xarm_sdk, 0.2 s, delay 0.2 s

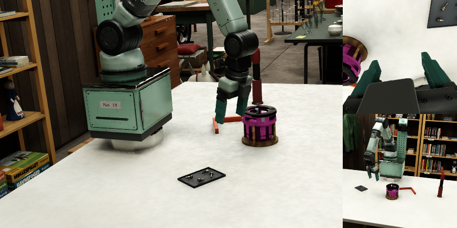R 383 -93 146, -23 10 -97, -42 -91 0, 80. Camera 847 -1475 603, -41 86 -29, 91 40 -8
arm.set_servo_cartesian([383.4, -92.8, 146.4, 179.9, 14.4, -25.1])
arm.set_gripper_position(720)

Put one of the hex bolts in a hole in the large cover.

arm.set_servo_cartesian([363.8, -169.0, 112.5, 180.0, 20.5, -29.0])
